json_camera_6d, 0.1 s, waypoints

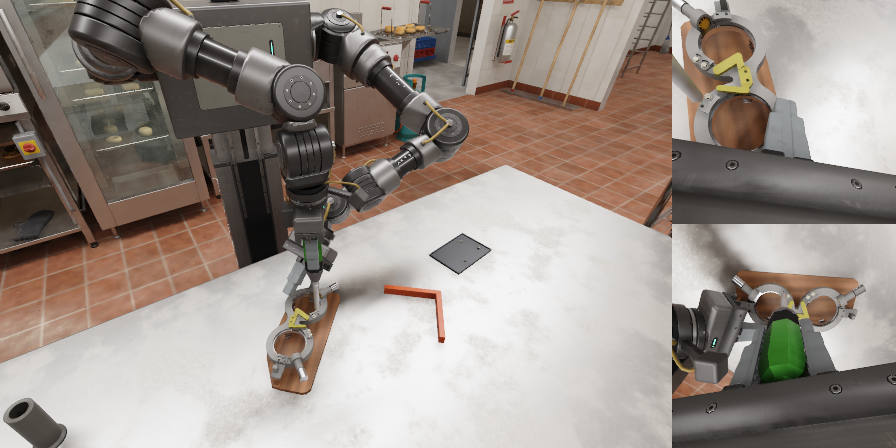R -42 58 654, 3 81 59, 4 59 -81, 33. L -101 144 778, -46 88 -10, -79 -35 50, 0. Base. Camera 642, -2 -81 -59
{"right": {"position": [-0.042, 0.058, 0.654], "rotation": [0.999, -0.047, 0.017, 0.042, 0.589, -0.807], "gripper": 0.033}, "left": {"position": [-0.101, 0.144, 0.778], "rotation": [-0.406, -0.311, -0.859, -0.790, -0.354, 0.501], "gripper": 0.000}, "base": [0.000, 0.000, 0.000]}

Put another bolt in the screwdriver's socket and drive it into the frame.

{"right": {"position": [-0.041, 0.064, 0.658], "rotation": [0.999, -0.049, 0.021, 0.046, 0.589, -0.806], "gripper": 0.001}, "left": {"position": [-0.101, 0.142, 0.778], "rotation": [-0.406, -0.312, -0.859, -0.790, -0.354, 0.501], "gripper": 0.000}, "base": [0.000, 0.000, 0.000]}
